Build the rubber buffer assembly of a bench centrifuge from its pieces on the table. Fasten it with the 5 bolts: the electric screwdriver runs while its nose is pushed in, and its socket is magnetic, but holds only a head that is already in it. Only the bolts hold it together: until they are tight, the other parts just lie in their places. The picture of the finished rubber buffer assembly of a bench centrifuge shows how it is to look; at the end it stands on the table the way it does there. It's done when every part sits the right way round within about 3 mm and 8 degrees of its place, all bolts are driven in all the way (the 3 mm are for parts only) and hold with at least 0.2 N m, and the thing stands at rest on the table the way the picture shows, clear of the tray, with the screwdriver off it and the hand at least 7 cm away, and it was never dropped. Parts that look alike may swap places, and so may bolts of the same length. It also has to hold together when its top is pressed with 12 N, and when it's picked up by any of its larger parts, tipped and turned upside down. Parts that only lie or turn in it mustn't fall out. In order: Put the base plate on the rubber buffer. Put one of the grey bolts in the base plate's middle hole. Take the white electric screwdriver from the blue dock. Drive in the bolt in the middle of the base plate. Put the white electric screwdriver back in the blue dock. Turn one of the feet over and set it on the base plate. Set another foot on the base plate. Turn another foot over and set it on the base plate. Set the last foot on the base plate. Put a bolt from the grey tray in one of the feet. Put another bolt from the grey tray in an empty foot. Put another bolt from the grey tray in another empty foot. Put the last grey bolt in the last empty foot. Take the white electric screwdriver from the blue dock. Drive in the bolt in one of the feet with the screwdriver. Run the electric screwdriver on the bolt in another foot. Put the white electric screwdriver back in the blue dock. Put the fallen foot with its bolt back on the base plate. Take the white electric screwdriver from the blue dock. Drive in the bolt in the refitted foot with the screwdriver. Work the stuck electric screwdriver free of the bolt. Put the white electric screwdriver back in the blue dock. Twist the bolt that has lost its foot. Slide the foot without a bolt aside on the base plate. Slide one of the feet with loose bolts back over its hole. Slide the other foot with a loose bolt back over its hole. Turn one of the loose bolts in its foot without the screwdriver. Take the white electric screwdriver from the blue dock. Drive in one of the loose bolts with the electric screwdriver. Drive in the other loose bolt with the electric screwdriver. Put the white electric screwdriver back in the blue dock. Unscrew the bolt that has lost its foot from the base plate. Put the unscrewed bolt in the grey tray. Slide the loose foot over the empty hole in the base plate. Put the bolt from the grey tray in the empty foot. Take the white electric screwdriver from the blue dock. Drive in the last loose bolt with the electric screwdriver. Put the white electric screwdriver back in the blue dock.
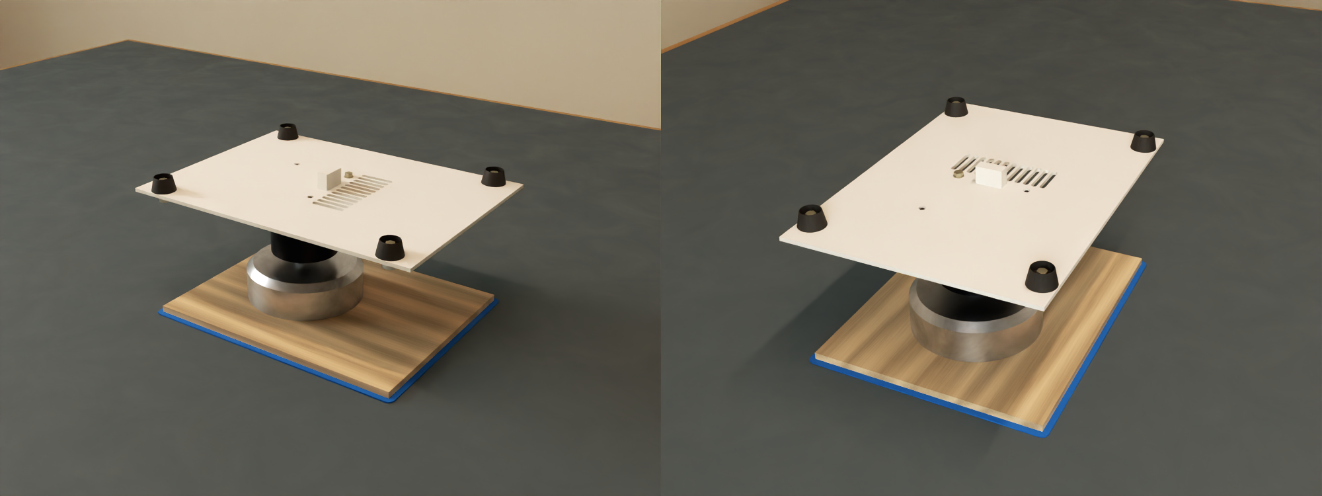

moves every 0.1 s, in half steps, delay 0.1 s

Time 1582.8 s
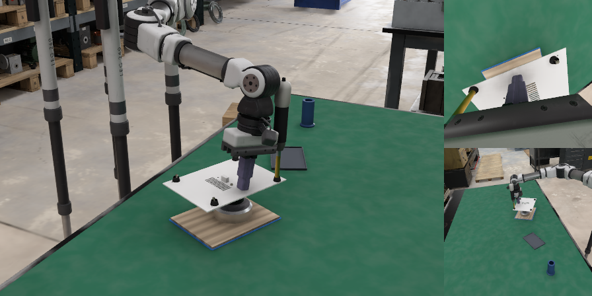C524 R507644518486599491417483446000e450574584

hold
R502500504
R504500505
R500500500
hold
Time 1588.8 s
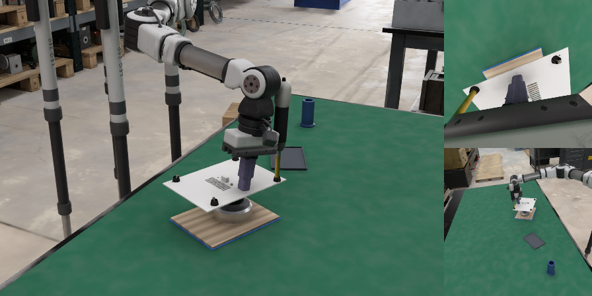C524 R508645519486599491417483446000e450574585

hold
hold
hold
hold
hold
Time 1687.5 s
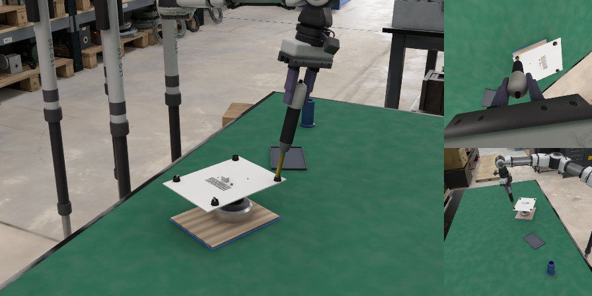C524 R535602534480598493418480446034e471552586

hold
hold
R498528496
R498526496
R495524496500500500500
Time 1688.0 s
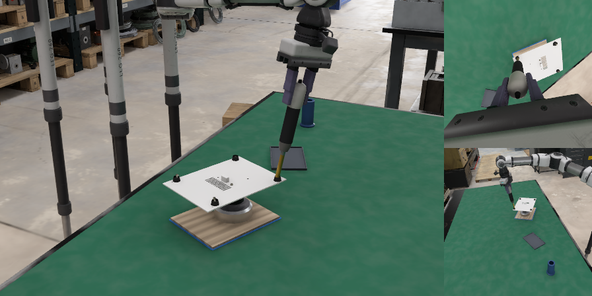C524 R535602534481598493418480446033e471552586

R492524494
R491524496500500497500
R495526496501500498500
R495526496
R495526496500498500500
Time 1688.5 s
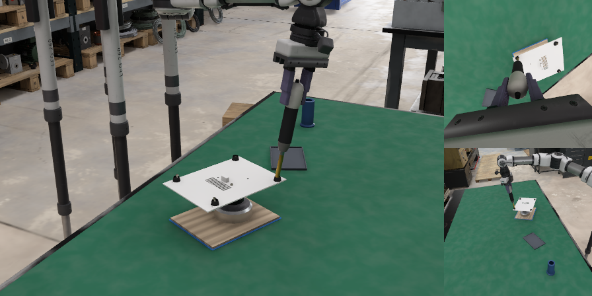C524 R533602533484599495417484447034e468552586

hold
hold
hold
hold
hold
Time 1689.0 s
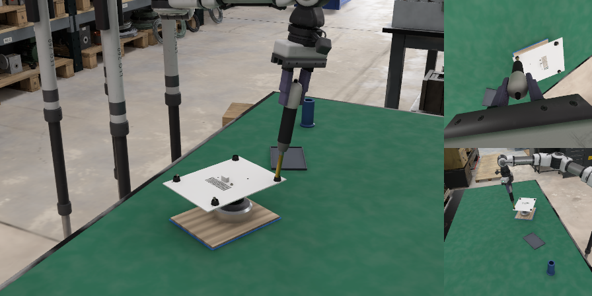C524 R533602533485599495417485446034e467552586

R501526498499500502500
hold
hold
R501526498
R503524500
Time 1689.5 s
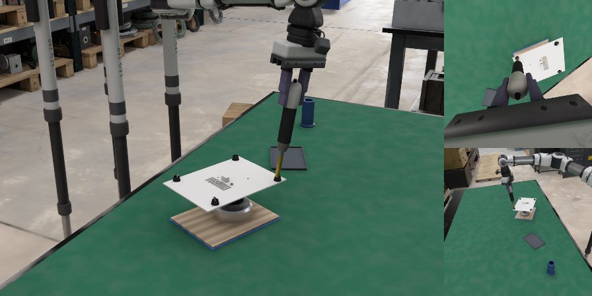C524 R533602533485599495417485446034e467553586

hold
hold
hold
hold
hold
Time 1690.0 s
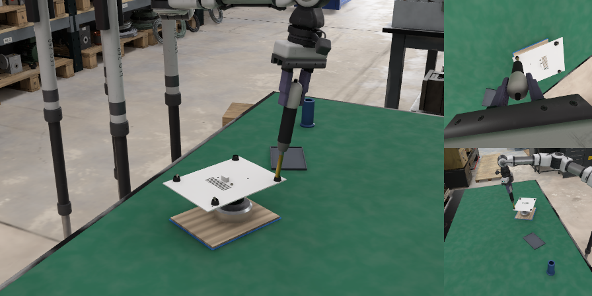C524 R533602533485599495417485446034e467553586

R500524497
R500522497
hold
hold
hold
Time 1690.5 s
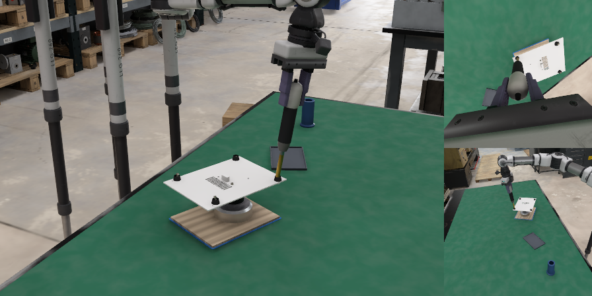C524 R533602533485599495417485446034e467553586

hold
hold
hold
hold
hold
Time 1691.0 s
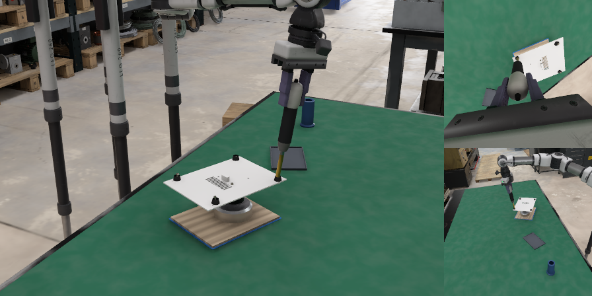C524 R533602533485599495417485446033e467553586

hold
hold
hold
R501520498
hold
